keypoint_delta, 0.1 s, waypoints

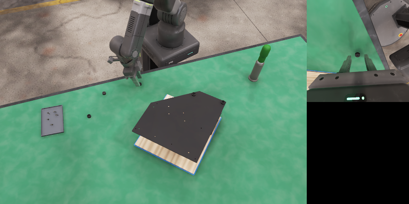R -75 1025 860, 29 96 -4, 15 0 99, 40. Camera 1057, 0 81 58, 100 0 0

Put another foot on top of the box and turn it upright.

R501516498499501509497501493
